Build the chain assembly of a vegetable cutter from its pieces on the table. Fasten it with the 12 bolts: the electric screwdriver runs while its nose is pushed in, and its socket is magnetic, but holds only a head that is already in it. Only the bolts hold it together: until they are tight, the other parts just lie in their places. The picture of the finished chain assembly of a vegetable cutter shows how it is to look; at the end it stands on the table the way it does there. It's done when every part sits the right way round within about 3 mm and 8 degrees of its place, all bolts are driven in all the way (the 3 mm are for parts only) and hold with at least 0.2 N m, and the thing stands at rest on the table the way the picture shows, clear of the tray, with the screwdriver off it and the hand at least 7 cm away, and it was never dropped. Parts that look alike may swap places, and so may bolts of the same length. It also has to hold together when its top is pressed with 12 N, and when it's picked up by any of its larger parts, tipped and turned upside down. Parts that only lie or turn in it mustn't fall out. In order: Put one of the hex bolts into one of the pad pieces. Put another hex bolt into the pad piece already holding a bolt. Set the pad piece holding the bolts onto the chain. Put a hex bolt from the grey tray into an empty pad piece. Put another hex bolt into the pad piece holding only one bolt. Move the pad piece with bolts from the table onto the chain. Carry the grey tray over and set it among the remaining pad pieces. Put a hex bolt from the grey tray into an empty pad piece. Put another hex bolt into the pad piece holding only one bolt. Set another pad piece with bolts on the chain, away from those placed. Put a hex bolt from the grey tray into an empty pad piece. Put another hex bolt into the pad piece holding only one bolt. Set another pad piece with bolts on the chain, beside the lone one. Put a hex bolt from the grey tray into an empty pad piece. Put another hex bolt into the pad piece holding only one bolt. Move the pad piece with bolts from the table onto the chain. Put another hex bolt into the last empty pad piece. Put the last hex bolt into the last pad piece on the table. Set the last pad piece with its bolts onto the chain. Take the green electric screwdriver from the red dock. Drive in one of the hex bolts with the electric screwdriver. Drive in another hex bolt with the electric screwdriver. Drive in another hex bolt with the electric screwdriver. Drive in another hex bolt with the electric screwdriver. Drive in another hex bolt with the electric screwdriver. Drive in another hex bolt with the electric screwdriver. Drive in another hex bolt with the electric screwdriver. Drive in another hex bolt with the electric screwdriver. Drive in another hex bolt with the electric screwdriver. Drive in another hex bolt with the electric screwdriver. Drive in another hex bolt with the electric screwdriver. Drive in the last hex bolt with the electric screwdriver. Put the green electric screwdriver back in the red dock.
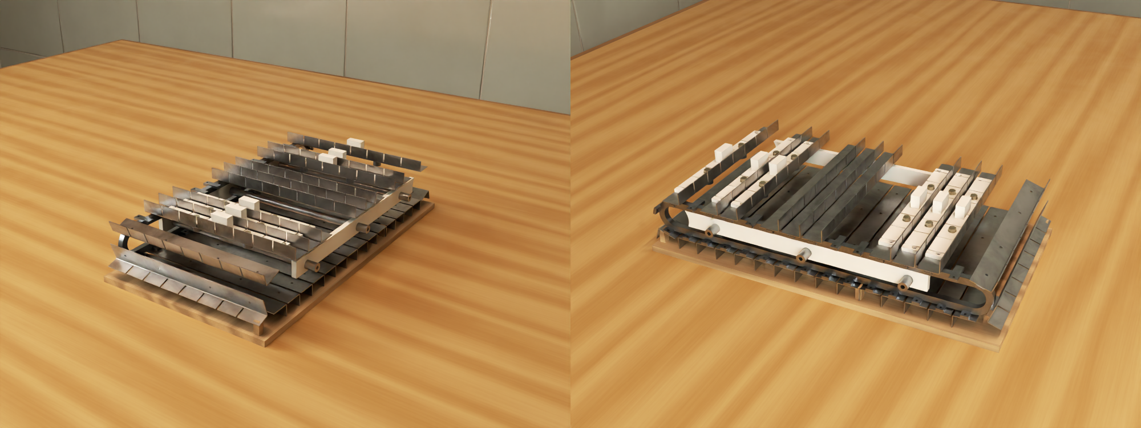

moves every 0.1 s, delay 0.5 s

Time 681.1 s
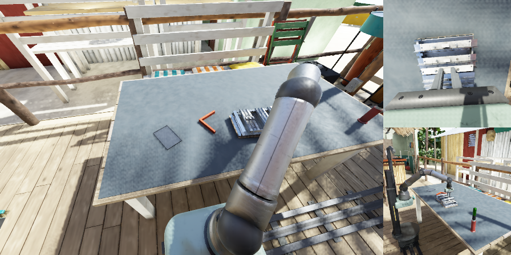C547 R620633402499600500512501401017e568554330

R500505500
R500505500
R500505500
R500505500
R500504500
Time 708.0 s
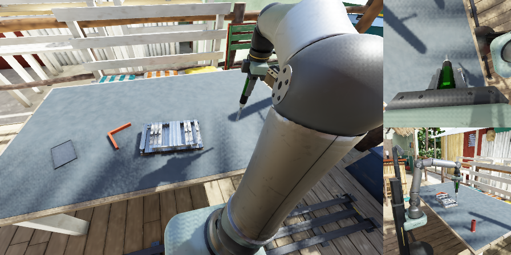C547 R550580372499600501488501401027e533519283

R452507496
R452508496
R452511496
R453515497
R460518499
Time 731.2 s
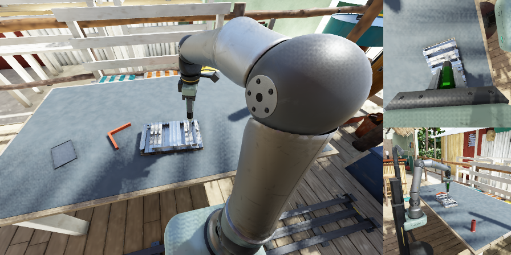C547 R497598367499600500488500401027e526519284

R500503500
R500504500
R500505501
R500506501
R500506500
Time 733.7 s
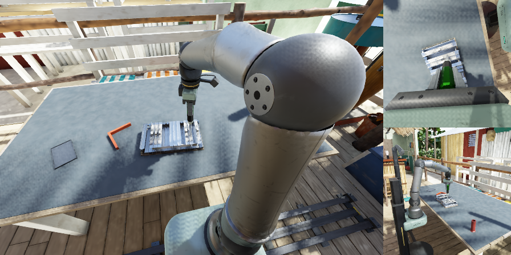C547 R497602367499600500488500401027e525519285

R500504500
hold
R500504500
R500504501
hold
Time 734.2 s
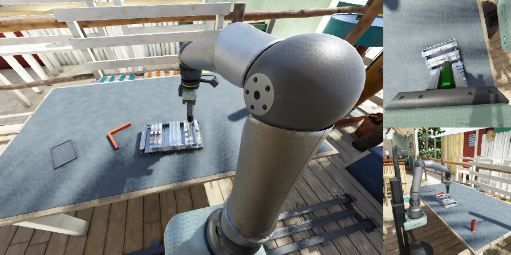C547 R497602367499600500488500401027e525519285

hold
R500504500
hold
hold
R500504500
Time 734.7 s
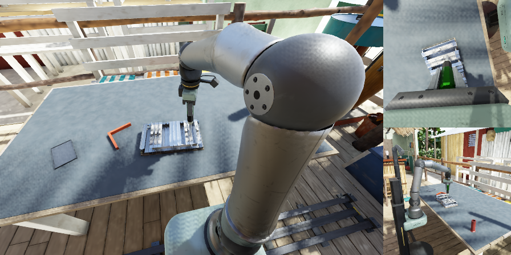C547 R497602367499600500488500401027e525519285

hold
hold
hold
hold
hold
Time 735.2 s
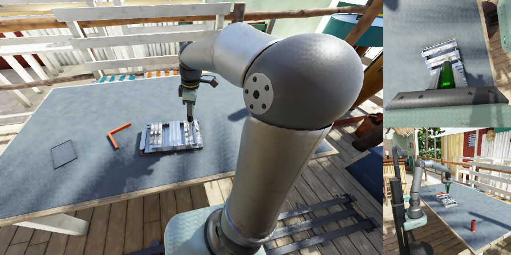C547 R497602367499600500488500401027e525519285

hold
hold
hold
hold
hold
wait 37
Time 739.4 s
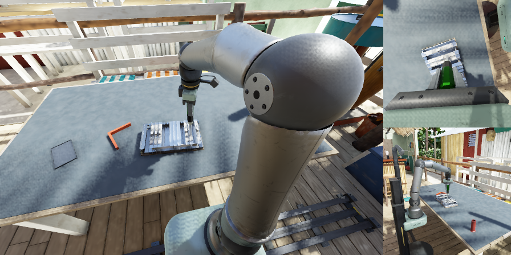C547 R497602367499600500488500401027e525519285

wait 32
R500501500
R500496500
R502490501
R506481501
R514480502
R523491504
R524502504
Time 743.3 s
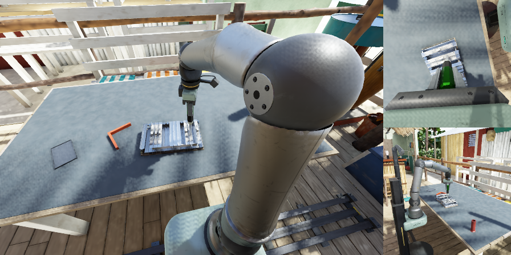C547 R497602367499600500488500401027e525519285

R515508501
R505509500
R501506500
R500503500
hold
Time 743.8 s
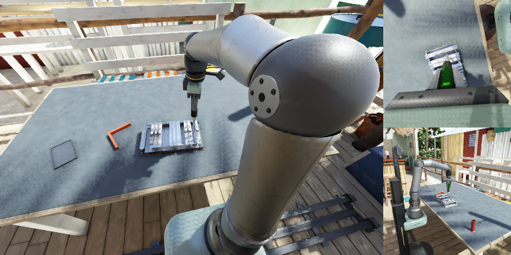C547 R503595368499600500488500401027e527519283

R500501499
R500502499
R500503499
R500504499
R500505500
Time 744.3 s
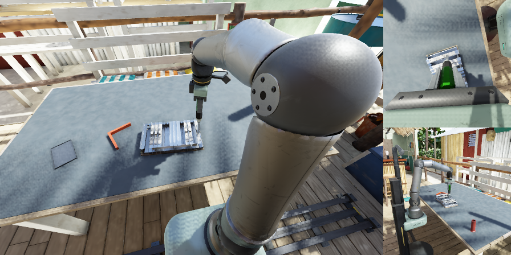C547 R507599369499600500488500401027e527519283

R500505500
R500506500
hold
hold
R499503501
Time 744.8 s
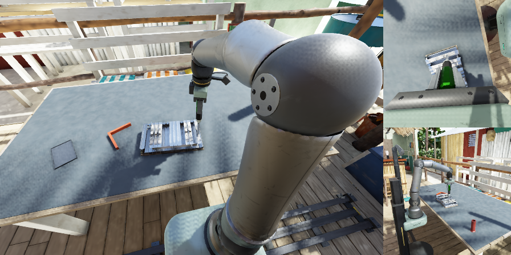C547 R507600368499600500488500401027e527519283

hold
hold
R500504500
hold
hold
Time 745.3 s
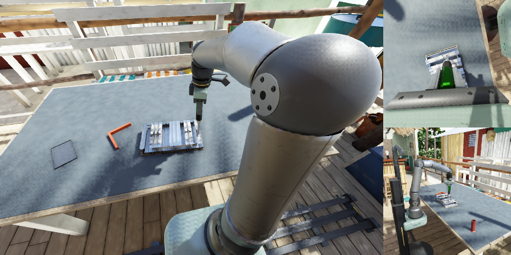C547 R507601368499600500488500401027e527519284

hold
hold
R500504500
hold
hold
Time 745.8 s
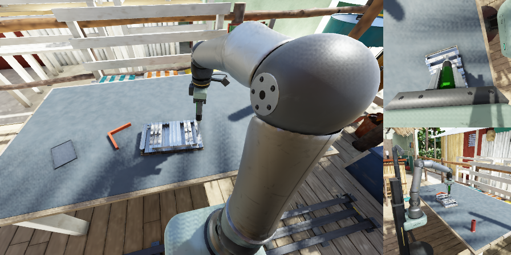C547 R506601368499600500488500401027e527519284

R500504500
hold
hold
hold
hold
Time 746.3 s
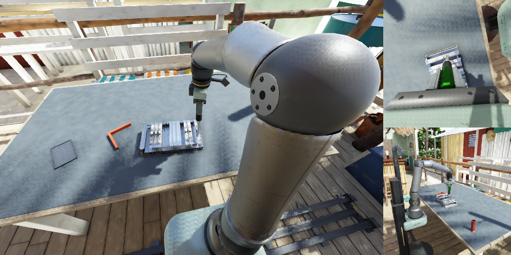C547 R506602368499600500488500401027e527519284

R500504501
hold
hold
hold
hold
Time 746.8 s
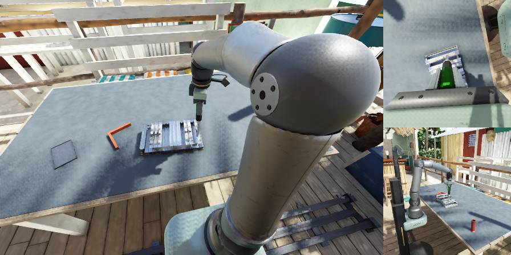C547 R507602368499600500488500401027e527519284

hold
R500504500
hold
hold
hold
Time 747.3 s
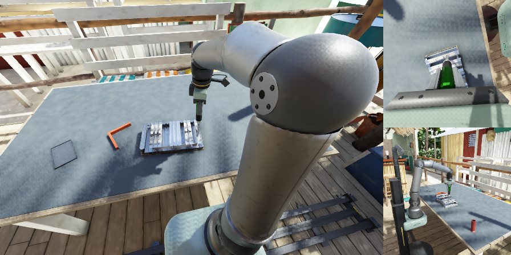C547 R507602368499600500488500401027e527519284

hold
hold
hold
hold
hold
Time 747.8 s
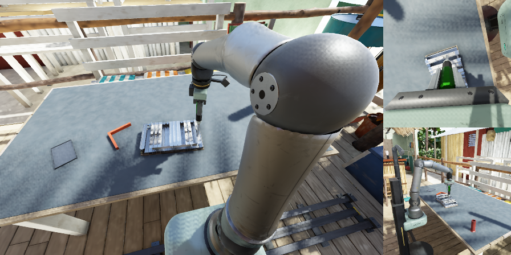C547 R507602368499600500488500401027e527519284

hold
hold
hold
hold
hold
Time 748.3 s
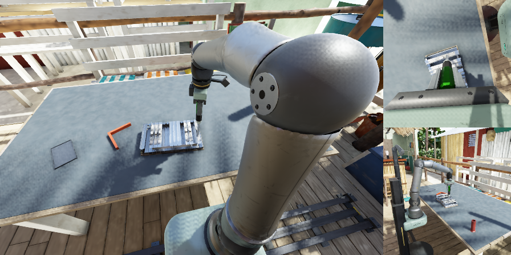C547 R507602368499600500488500401027e527519284

hold
hold
hold
hold
hold
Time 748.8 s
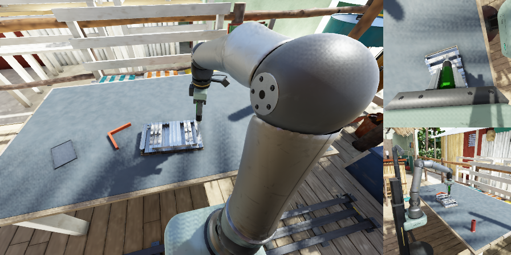C547 R507602368499600500488500401027e527519284

hold
hold
hold
hold
hold
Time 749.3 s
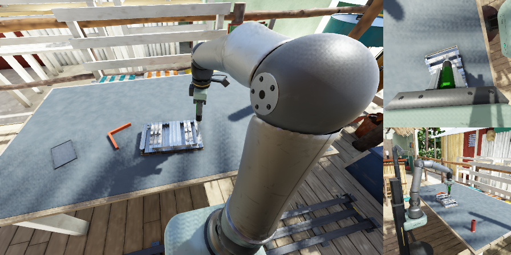C547 R507602368499600500488500401027e527519284

hold
hold
hold
hold
hold
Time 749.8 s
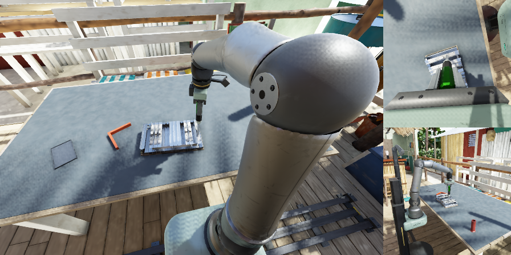C547 R507602368499600500488500401027e527519284

hold
hold
hold
hold
hold
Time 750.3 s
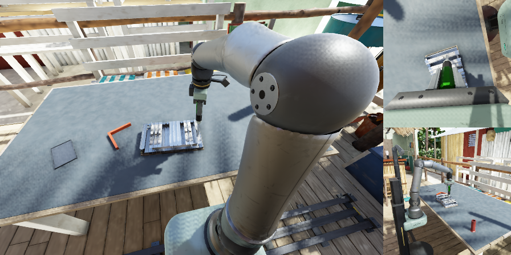C547 R507602368499600500488500401027e527519284

hold
hold
hold
hold
hold
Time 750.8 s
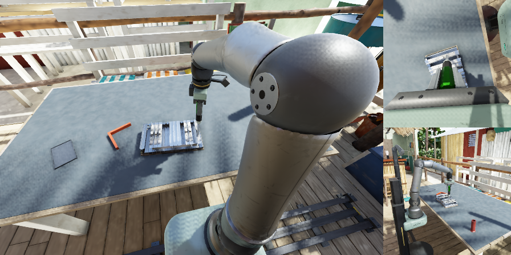C547 R507602368499600500488500401027e527519284

hold
hold
hold
hold
hold
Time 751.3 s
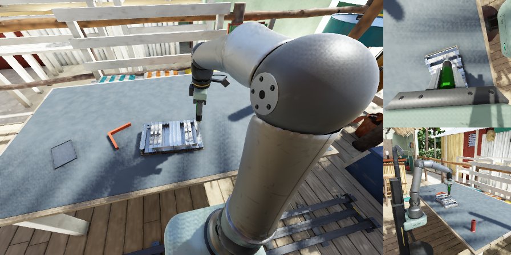C547 R507602368499600500488500401027e527519284

hold
hold
hold
hold
hold
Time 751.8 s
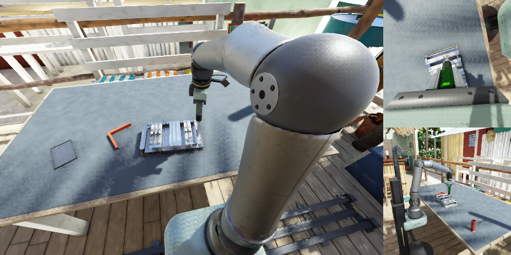C547 R507602368499600500488500401027e527519284

hold
hold
hold
hold
hold
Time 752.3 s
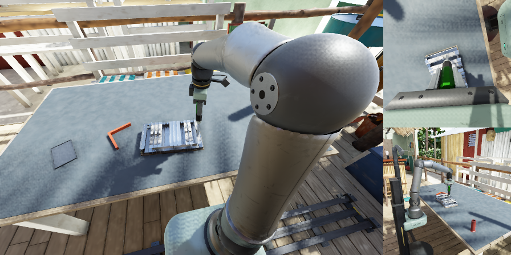C547 R507602368499600500488500401027e527519284

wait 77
R500500500
R500495501
R500490502
R500485504
R499488511
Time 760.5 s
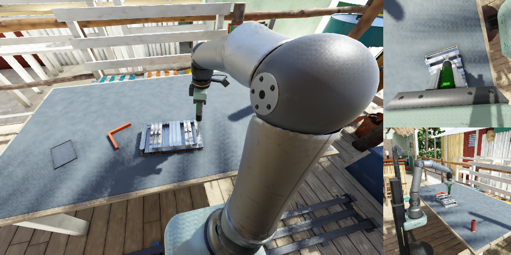C547 R507602368499600500488500401027e527519284

R497494521
R496499527
R496500527
R498503519
R499505510
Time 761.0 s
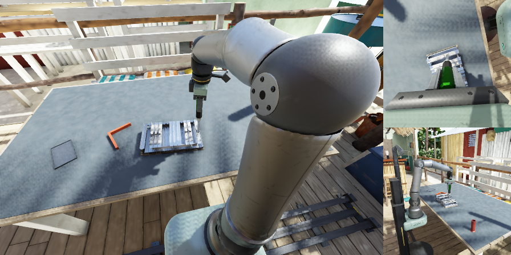C547 R506597371499600501488500401027e527519285

R500504504
R500503501
R500502500
R500502500
R500503500
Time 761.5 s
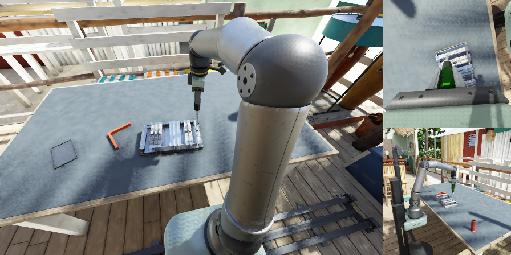C547 R505598382499600500488500401027e526522295

R500503500
R500503500
R500505500
R500506500
R500505500
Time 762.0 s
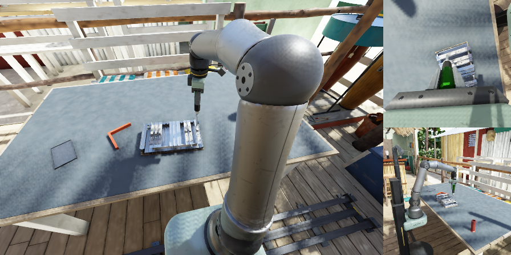C547 R505600383499600500488500401027e526522297

R500505500
R500505500
R499505500
hold
hold
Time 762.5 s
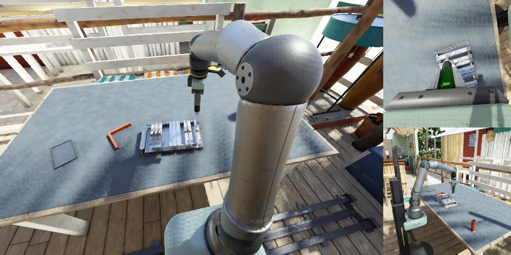C547 R505601383500600501488501401027e526522297

hold
R500504500
hold
R500504500
hold
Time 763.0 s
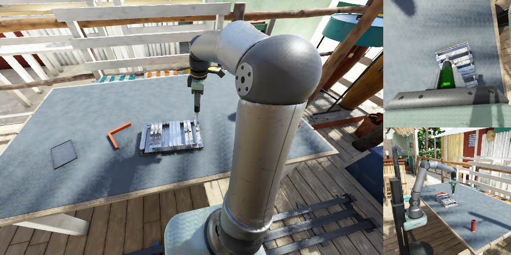C547 R505601383499600500488500401027e526523297

hold
hold
hold
hold
R500504500
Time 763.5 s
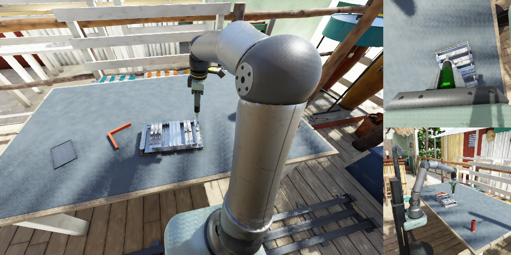C547 R505601383499600500488500401027e526523297

hold
R500504500
hold
R500504500
hold
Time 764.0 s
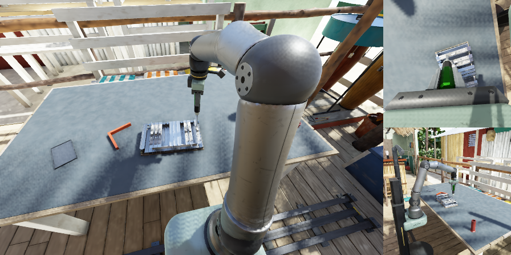C547 R505602383499600500488500401027e526523297

hold
hold
hold
R500504500
hold
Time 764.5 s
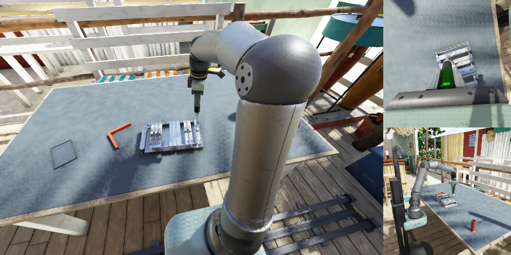C547 R505602383499600500488500401027e526523297

R500504501
hold
R500504500
hold
hold
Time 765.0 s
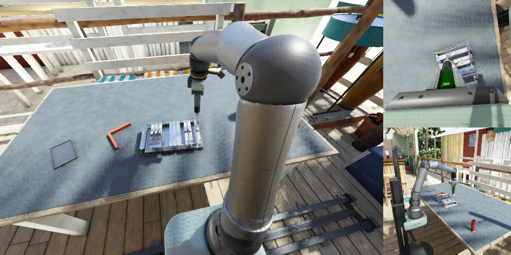C547 R505602383499600500488500401027e526523297

hold
hold
hold
hold
hold
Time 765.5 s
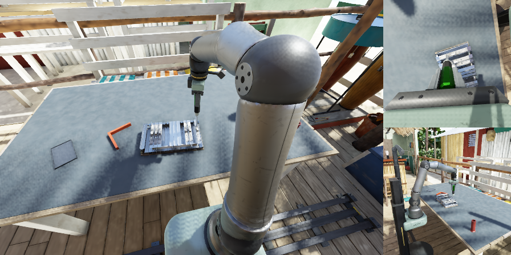C547 R505602383499600500489500401027e526523297

hold
hold
hold
hold
hold
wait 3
